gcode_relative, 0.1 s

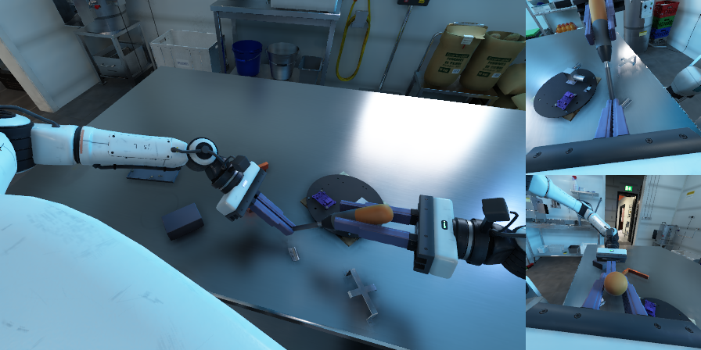R 437 53 922, -13 96 -25, 99 11 -7, 34. L 417 154 811, 14 -78 -62, -99 -17 0, 2. Base. Head 33 48. Camera 137 43 1317, 57 37 -74, 54 -84 0

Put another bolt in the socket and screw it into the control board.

T1 G91 G1 X0.0 Y0.0 Z0.0 A0.0 B0.0 C0.0 S0.0
T2 G91 G1 X0.0 Y0.0 Z0.0 A0.0 B0.0 C0.0 S9.5
